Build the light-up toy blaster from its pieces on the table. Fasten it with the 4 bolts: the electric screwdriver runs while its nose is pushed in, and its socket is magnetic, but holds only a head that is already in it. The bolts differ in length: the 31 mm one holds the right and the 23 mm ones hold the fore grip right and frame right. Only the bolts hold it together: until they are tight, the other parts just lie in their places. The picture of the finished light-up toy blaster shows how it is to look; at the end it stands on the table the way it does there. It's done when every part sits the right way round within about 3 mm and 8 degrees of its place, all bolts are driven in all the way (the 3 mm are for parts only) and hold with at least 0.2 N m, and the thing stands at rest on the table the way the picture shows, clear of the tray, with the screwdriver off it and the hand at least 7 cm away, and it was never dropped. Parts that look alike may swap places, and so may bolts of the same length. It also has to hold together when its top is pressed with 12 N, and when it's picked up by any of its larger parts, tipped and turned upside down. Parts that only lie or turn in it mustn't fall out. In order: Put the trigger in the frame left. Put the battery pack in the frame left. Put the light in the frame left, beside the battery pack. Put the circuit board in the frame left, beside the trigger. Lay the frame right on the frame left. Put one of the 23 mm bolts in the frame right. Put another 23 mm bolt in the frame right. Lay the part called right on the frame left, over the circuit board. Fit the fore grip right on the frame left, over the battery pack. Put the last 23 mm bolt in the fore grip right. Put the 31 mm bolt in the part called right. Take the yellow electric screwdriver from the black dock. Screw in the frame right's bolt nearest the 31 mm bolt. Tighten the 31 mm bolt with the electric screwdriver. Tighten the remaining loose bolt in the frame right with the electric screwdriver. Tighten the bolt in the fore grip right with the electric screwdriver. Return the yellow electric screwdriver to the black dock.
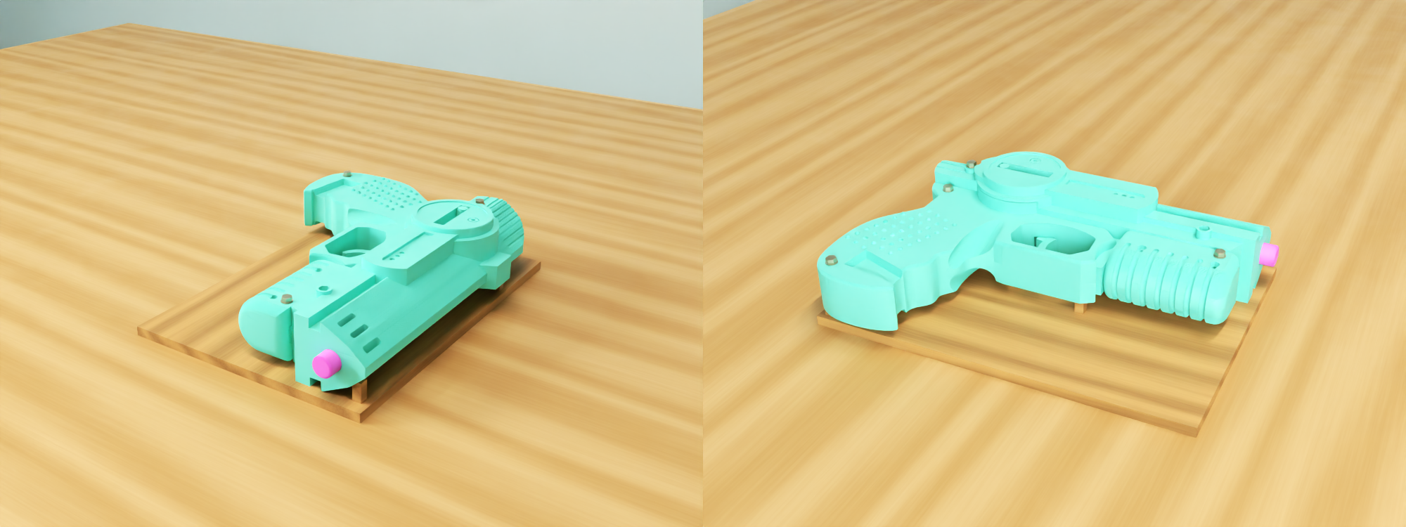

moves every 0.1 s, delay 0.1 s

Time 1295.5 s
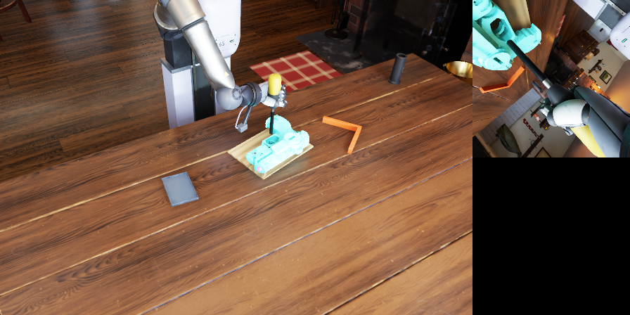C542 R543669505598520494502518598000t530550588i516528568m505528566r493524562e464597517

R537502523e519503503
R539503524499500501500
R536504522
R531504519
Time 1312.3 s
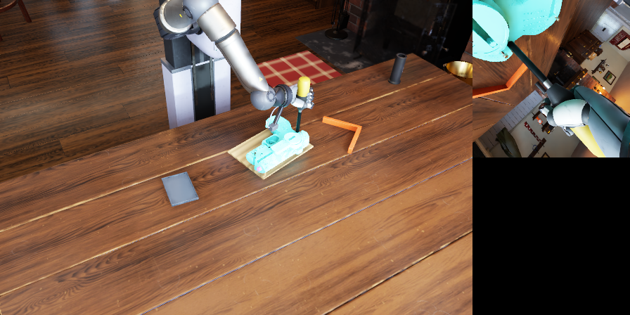C542 R565679517598521494502519598000t531550589i516528568m505527566r493523562e480605517

R500503501
hold
hold
hold
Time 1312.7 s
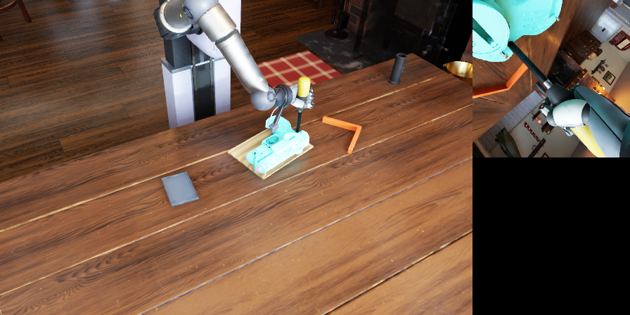C542 R565680518598521495501519598000t531550588i516528568m505527566r493523562e480605517

hold
R499503500
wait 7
R500503501
hold
hold
hold
hold
hold
hold
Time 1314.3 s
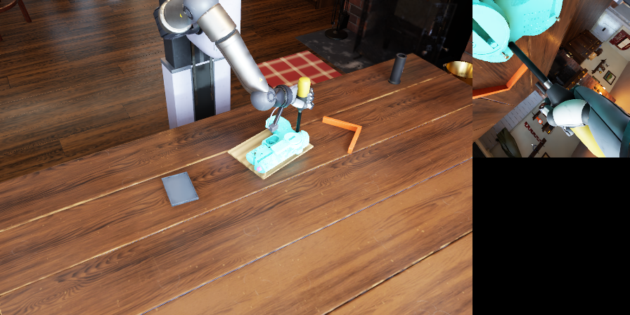C542 R565680517598521494502518598000t531550588i516528568m505527566r493523562e480605517

hold
hold
hold
hold
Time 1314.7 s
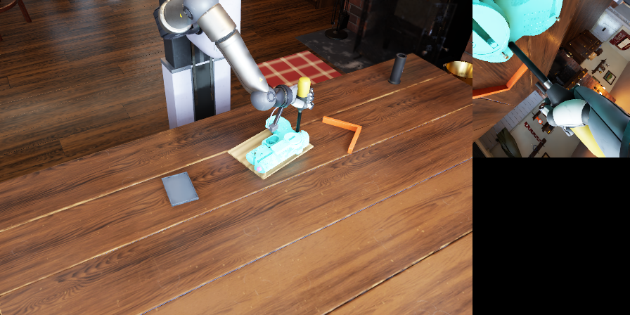C542 R565680517598521494502518598000t531550588i516528568m505527566r493523562e480605517

hold
hold
hold
hold
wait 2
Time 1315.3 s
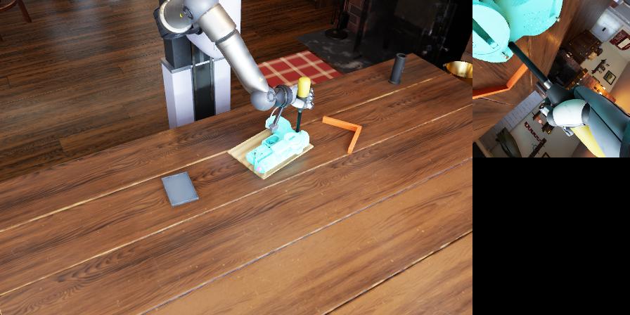C542 R565680517598521494502519598000t531550588i516528568m505527566r493523562e480605517

hold
hold
hold
hold
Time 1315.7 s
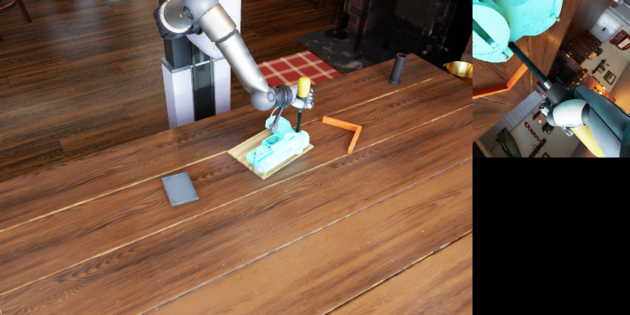C542 R565680517598521494502518598000t531550588i516528568m505527566r493523562e480605517

hold
hold
hold
hold
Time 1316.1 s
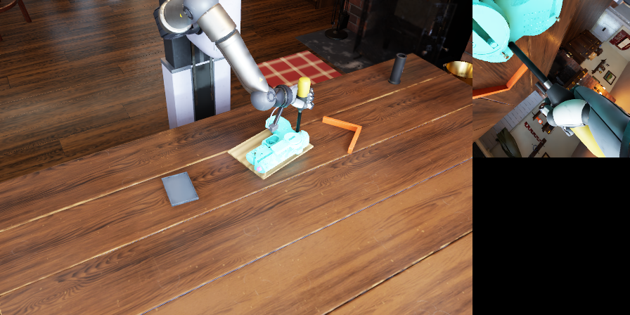C542 R565680517598521494502518598000t531550588i516528568m505527566r493523562e480605517

hold
hold
hold
hold
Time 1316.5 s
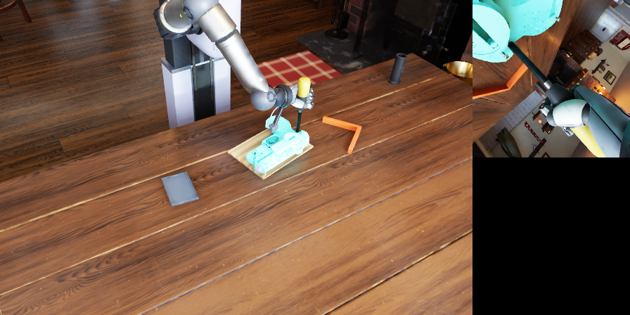C542 R565680517598521494502518598000t531550588i516528568m505527566r493523562e480605517

hold
hold
hold
hold
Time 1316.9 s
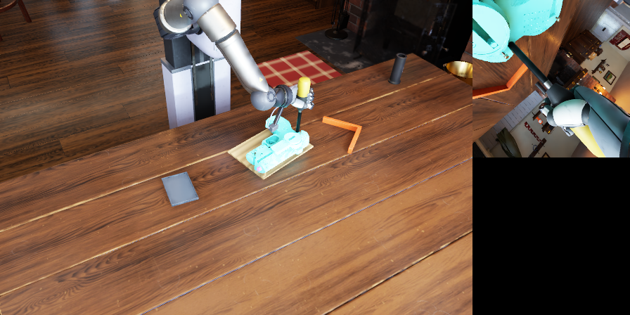C542 R565680517598521494502518598000t531550588i516528568m505527566r493523562e480605517

hold
hold
hold
hold
Rt497511494
hold
hold
Rm501508475
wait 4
